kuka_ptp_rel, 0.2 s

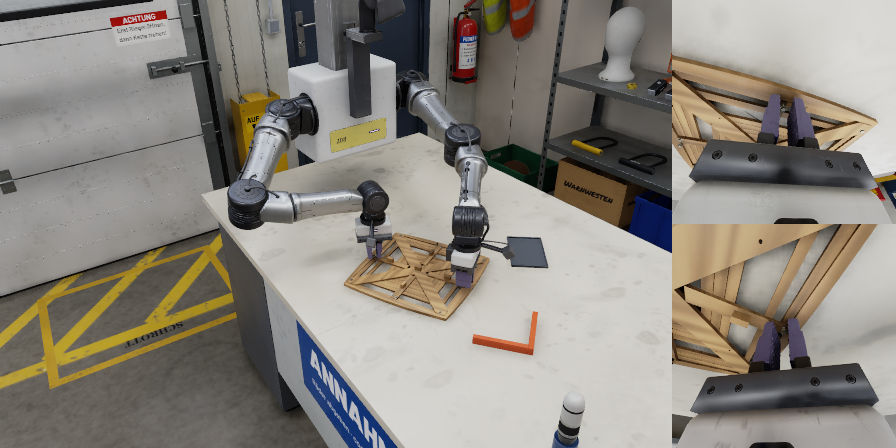R joints 73 44 -91 121 -107 85 -77, 416 -162 33, -1 0 -100, -43 -90 0, 14. L joints 81 -8 -97 35 89 -79 78, 657 -41 32, 0 1 -100, 58 -82 0, 14. Torso joints 231. Base. Camera 1524 -851 896, -77 40 -51, 49 87 -6

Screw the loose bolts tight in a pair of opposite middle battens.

R: PTP_REL {A1 1.35, A2 -0.25, A3 -2.01, A4 -0.24, A5 0.28, A6 -1.29, A7 -15.19}
L: PTP_REL {A1 -0.34, A2 0.20, A3 0.76, A4 0.28, A5 -0.78, A6 -0.20, A7 16.77}
